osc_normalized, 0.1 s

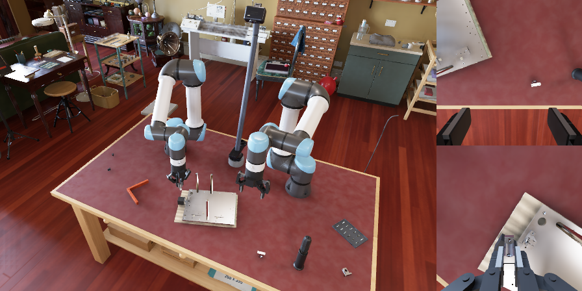R 443 -150 144, 0 -1 -100, -78 63 -1, 11. L 498 260 314, 2 0 -100, 0 100 0, 85. Camera 1371 488 1252, -72 -33 -61, -42 91 2

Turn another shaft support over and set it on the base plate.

[-0.046, 0.132, -0.007, 0.000, 0.010, -0.068, 0.87, 0.000, 0.000, 0.000, 0.000, 0.000, 0.000, -1.00]
